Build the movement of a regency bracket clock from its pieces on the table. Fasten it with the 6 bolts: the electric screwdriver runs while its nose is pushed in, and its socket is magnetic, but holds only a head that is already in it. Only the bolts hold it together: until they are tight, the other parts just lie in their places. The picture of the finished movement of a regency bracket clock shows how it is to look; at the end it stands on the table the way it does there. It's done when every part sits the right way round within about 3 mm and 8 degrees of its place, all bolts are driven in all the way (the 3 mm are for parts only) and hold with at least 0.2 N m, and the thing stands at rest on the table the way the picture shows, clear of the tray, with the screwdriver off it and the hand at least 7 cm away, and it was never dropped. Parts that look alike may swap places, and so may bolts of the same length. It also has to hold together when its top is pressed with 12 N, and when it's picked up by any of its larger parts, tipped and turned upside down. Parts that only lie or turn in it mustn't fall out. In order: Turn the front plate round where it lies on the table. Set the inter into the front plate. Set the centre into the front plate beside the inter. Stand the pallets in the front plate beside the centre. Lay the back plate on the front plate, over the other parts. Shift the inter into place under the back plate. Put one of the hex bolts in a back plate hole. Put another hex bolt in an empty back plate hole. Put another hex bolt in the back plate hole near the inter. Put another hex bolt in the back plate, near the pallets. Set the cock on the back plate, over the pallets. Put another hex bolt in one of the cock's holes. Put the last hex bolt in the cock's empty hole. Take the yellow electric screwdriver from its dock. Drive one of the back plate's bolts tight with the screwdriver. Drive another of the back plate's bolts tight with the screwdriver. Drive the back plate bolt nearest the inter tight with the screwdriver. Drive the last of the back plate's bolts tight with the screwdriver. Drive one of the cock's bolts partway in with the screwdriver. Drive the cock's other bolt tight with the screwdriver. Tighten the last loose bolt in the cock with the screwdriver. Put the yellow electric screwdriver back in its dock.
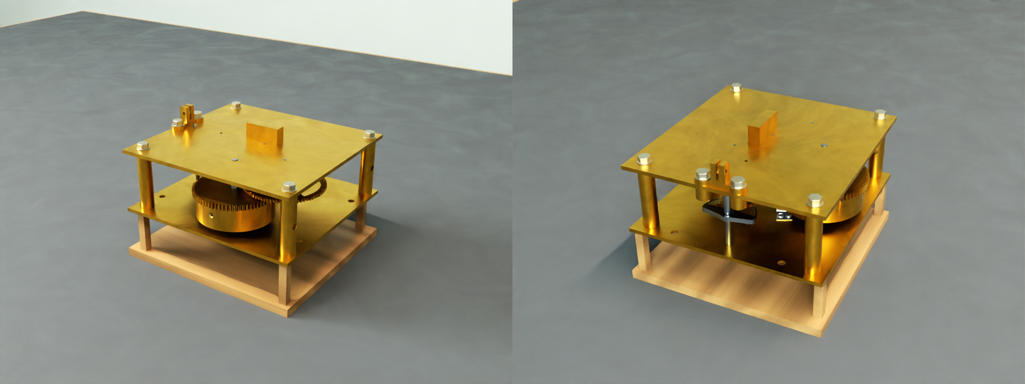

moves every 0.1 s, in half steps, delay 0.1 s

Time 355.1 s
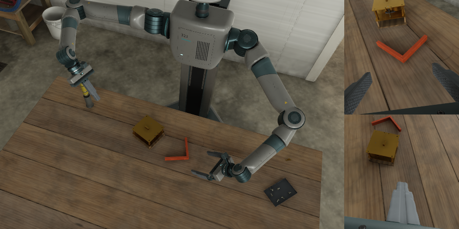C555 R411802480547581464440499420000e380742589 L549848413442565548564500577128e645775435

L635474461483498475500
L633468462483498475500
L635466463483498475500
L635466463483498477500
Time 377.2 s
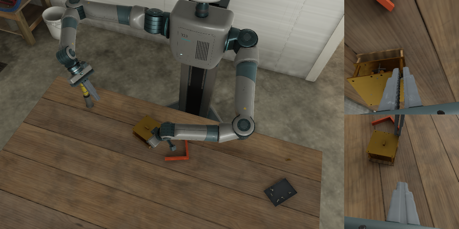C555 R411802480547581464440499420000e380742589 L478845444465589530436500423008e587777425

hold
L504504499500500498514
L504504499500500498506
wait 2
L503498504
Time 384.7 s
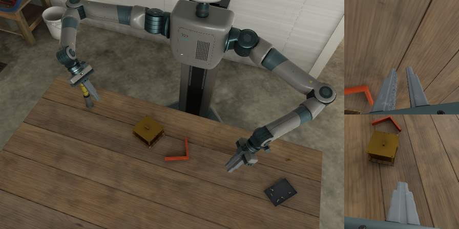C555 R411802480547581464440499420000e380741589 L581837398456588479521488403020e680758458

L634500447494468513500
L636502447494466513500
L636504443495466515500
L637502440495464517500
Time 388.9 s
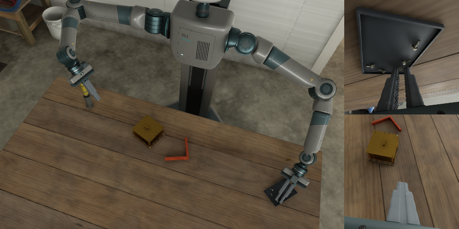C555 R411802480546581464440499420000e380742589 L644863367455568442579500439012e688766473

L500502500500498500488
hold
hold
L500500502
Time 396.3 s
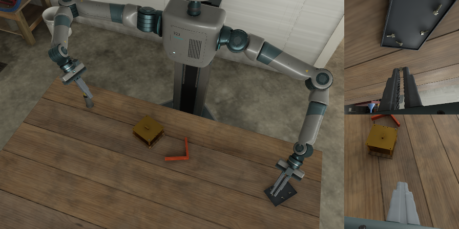C555 R401802483546581465440499420000e368742592 L634849371456568442580501440008e680756480

hold
hold
hold
hold
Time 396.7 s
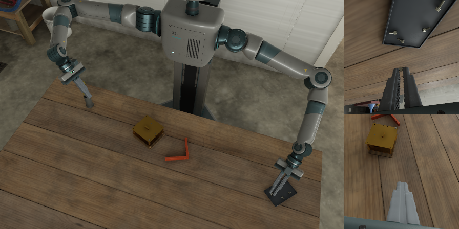C555 R400802484547581465440499420000e368742593 L633849371456569442580500440008e680756480

hold
hold
hold
hold
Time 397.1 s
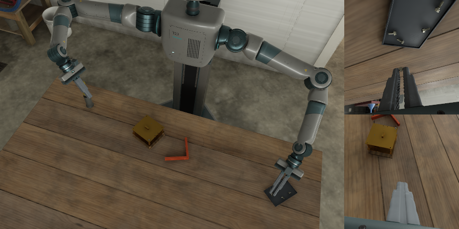C555 R400802484547581465440499420000e368742592 L633849371456569442580500440008e680756480

hold
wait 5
R497498505503500504500 L491498508502500500500
R490498512508500511500 L469496518506500497500
R483496520514500518500 L447496529507500493500
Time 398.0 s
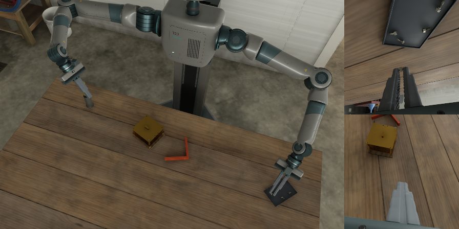C555 R400802484546582465440499420000e368742592 L632849372456569442580500440008e680756480

R475496529520500527500 L430494536509500492500
R469494537525500532500 L425494541511502492500
R463492542528500537500 L421494544511502492500
R458490547530500541500 L408494551514502489500
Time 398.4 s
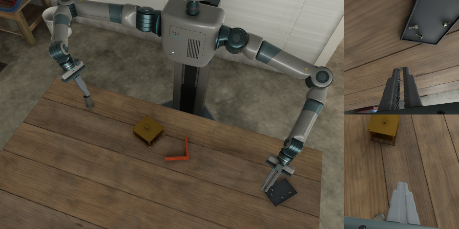C555 R396802488534591474441499420000e368741591 L622848377459573446580500439008e680754479

R455492550533500544500 L393490556514500487500
R456492547531500543500 L381488560516500487500e479506465
R461492540528500539500 L377484561514498487500
R470494532522500530500 L375480561514500487500
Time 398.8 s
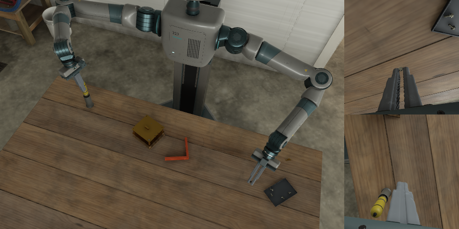C555 R389801496512599490441499420000e367738586 L605848386464580453579500439008e679754477

R478496525516500521500 L374478564516500487500
R487498517 L374476564516500487500
L374478564516500487500e441524426
L374480564514502489500
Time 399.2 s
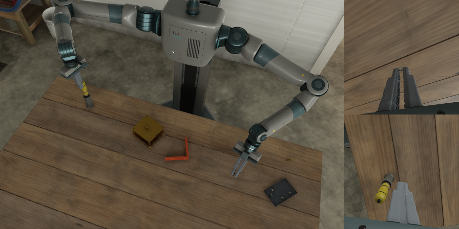C555 R386800499501600499441499419000e366736582 L585845396470586459579499439008e673757468

L374482562514502489500
L376482563516502489500
L375480561516500487500e398524408
L377478561516500487500
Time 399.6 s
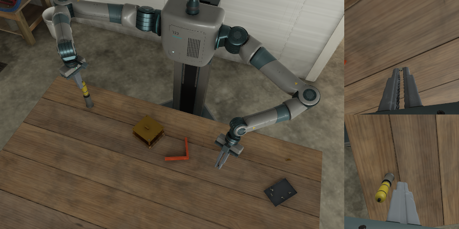C555 R385800499500600499441500419000e366736582 L564842405475591467579499439008e662761456

L379478560514500487500
L378480563514502489500e371514413
L376480563514502489500
L374478565516502489500
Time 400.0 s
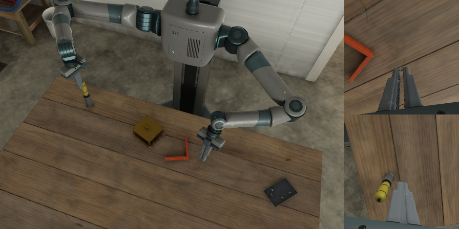C555 R385800499500600499441500419000e366736582 L545839415482595474579498438008e644765442

L376478565516500487500
L376478565516500487500
L374480564516502487500
L372484564516502489500e334500463
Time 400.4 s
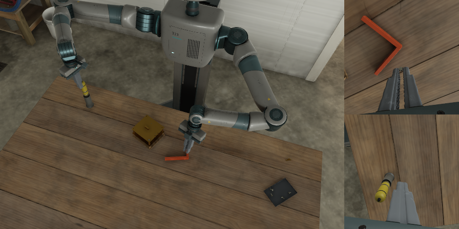C555 R385800499500600499441500419000e366737582 L524836425489598482578498438008e620766430

L370486566516502489500
L373486568516500489500e333486482
L377486567516502489500
L381486566518502488500e339484499
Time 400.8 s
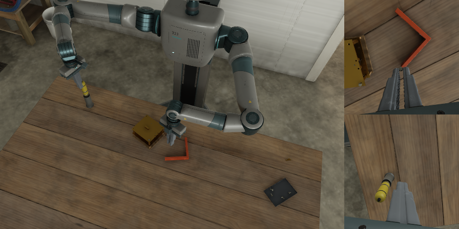C555 R385800499500600499441500419000e366736582 L504834435495600492578498437008e594766425

R502496502e499498496 L381488566518502488500
L379488567520500486500
L377490567520500486500
L377496567519500484500
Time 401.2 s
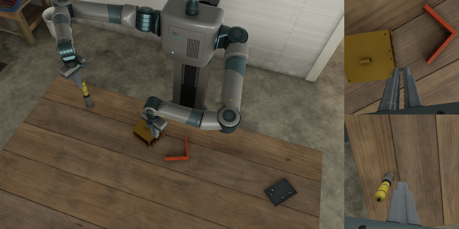C555 R385800499500600499441500419000e366736582 L484832445503600502577499437008e568763426

L381502566521502484500
L387510567523502483500
L395516568523502483500
L411528556518500488500
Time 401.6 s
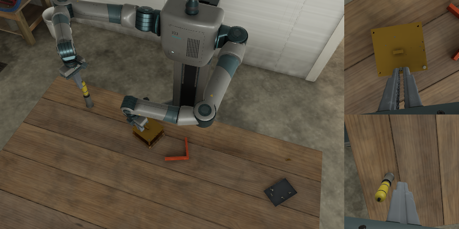C555 R385800499500600499441500419000e366736582 L465833455514598515577499436008e543765434

L431540542511500494500
L458546523
L482546510
L496532501
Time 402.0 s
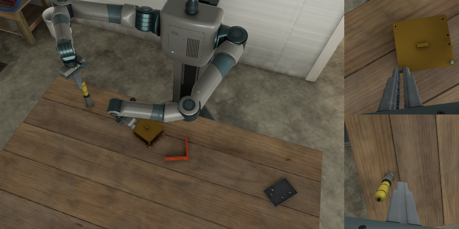C555 R385800499500600499441500419000e366736582 L453839462518596522577500436008e527768444

hold
hold
hold
hold
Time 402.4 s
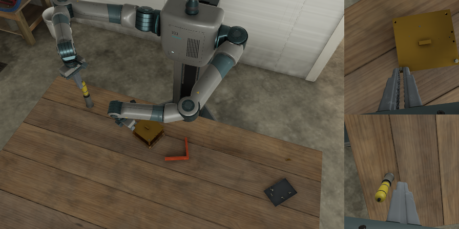C555 R385800499500600499441500419000e366736582 L453842462518596521577500436008e526771445

L502498502
hold
hold
hold
L502498502500500498500
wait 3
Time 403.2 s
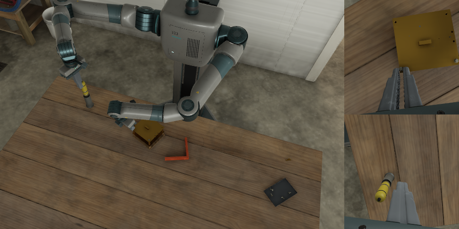C555 R385800499500600499441500419000e366736582 L453843462518596521577500436008e526771445

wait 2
L504502501
L506506501
L506508501
hold
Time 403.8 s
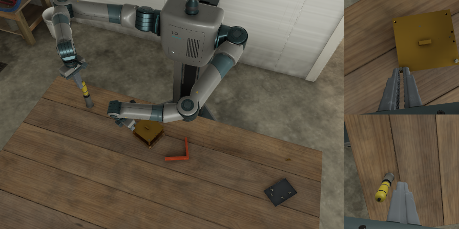C555 R385800499500600499441500419000e366736582 L453843462519596521577499436008e526771446

hold
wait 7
L502500502
L502502502
L500504500
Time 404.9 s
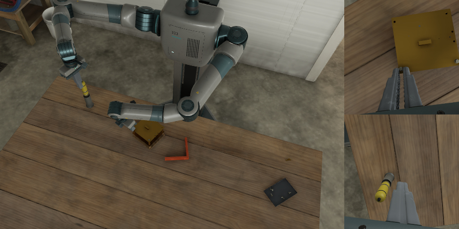C555 R385800499500600499441500419000e366736582 L453844462519596521577499436008e526771446

L500504500
L502502502
hold
L505500503
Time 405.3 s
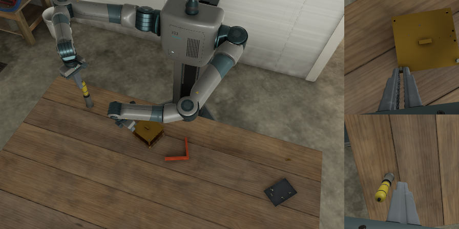C555 R385800499500600499441500419000e366736582 L453845462519596521577499436008e526772446

L507500505
hold
L505500505502500498500
L502502502507500495500
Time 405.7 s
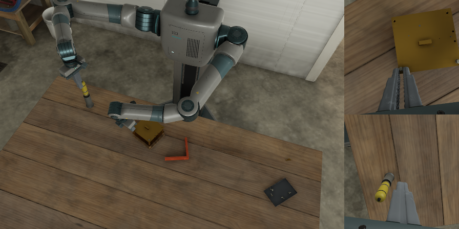C555 R385800499500600499441500419000e366736582 L454845462519596521577499436008e526772446

L502502500512500489500
L502502498516500487500
L500504500516500487500
L500504500516500487500
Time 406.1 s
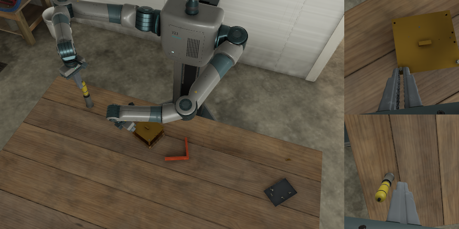C555 R385800499500600499441500419000e366736582 L454845462523593527577499436008e523772448

L500504502512500489500
hold
L500502502504500497500
hold
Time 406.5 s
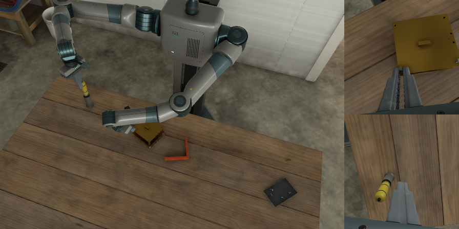C555 R385800499500600499441500419000e366736582 L454846462530589534577499436008e517773453

hold
R502498502
hold
hold
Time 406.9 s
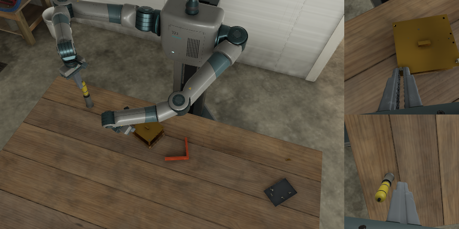C555 R385800499500600499441500419000e366736582 L454846462531588535576499436008e516773454

hold
L500502502498498502515
L500502502498498502506
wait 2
L504500501
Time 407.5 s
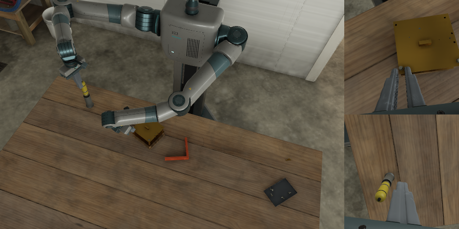C555 R385800499500600499441500419000e366736582 L453846462530589535577499436014e516773454

L504488501
L505472503
L505460503
L504458501
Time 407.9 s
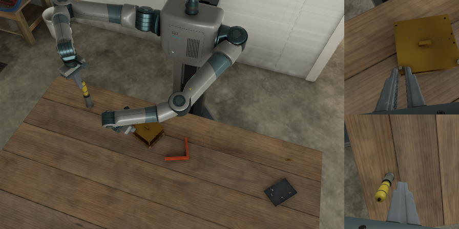C555 R385800499500600499441500419000e366736582 L453845462530589535577499436014e517772453

L504468501
hold
hold
hold
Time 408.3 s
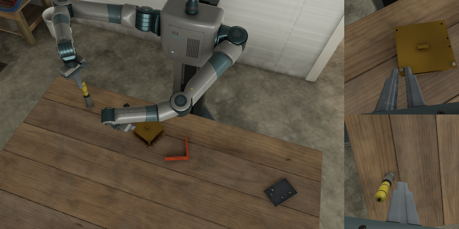C555 R385800499500600499441500419000e366736582 L454840462530589535577499436014e518770452

hold
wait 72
L502492502
L504474501e495482495
L504452501
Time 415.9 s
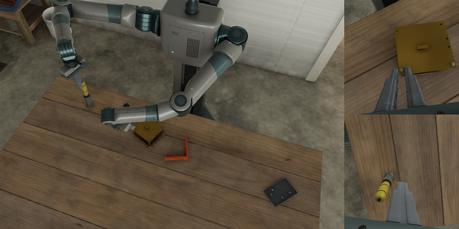C555 R385800499500600499441500419000e366736582 L454839462530589535577499436014e518770452

L504424501e499446484
L504408501e498432482
L506406501
L507418503e498432488
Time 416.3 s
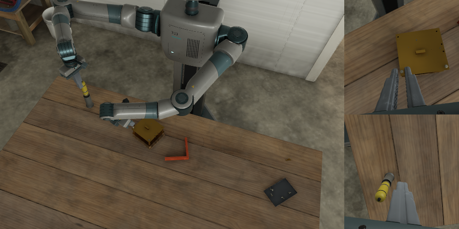C555 R385800499500600499441500419000e366736582 L454828462529589534577499436014e519763449

L507434503
L505452503e494454499
L505472503
L502486502
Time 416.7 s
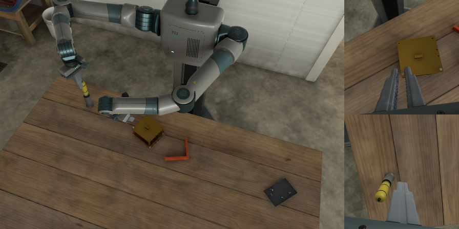C555 R385800499500600499441500419000e366735582 L454818462530589535577499436014e520754446

hold
hold
hold
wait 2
B500503500
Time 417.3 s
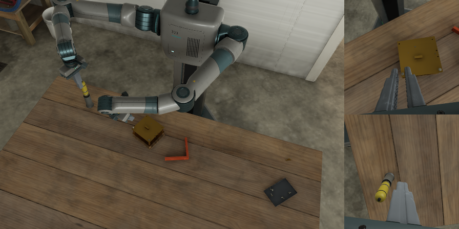C555 R385800499500600499441500419000e366735582 L454817462530589535577499436014e519752446

B500515500
B500531501
R512494498500500502500 B500545501
B500551501
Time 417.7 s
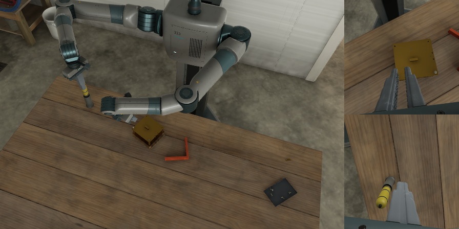C555 R392801497501600499441500419000e372735580 L461817460530589535577499436014e525752444

B500548501
B500536501
B500518500
hold
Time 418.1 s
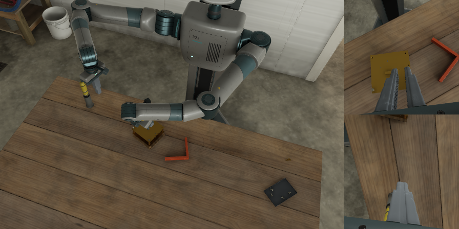C555 R412799490499600500441499419000e390735574 L480817452529589535577500437014e543752438

hold
hold
hold
hold
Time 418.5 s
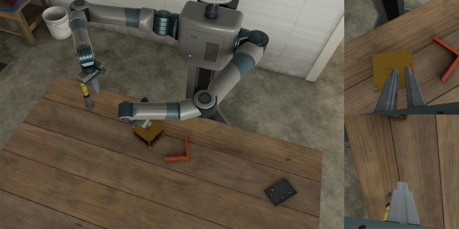C555 R408801491501600499441500419000e391735574 L477817454530589535577499436014e543752438

hold
hold
hold
hold
